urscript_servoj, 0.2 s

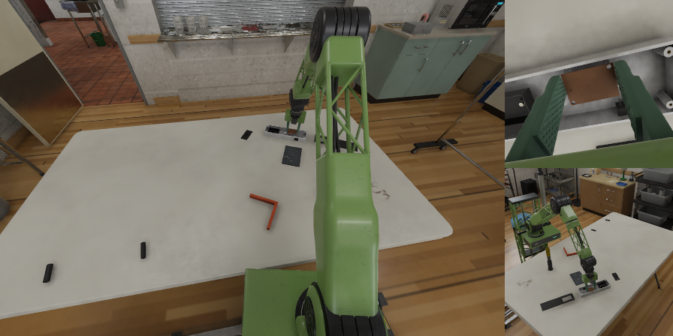R joints 0 51 92 -5 28 17, 985 -18 35, 18 -4 -98, -23 -97 0, 52. Torso joints 587. Base. Head 2 48. Camera 19 197 747, 67 2 -74, 3 -100 0
servoj([0.0073, 0.8856, 1.5972, -0.0936, 0.4864, 0.2941])
rq_move(128)
set_torso([0.587])
set_base([0.000, 0.000, 0.0000])
set_head([0.0336, 0.8360])

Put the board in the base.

servoj([0.0075, 0.8888, 1.6012, -0.0941, 0.4789, 0.2945])
rq_move(139)
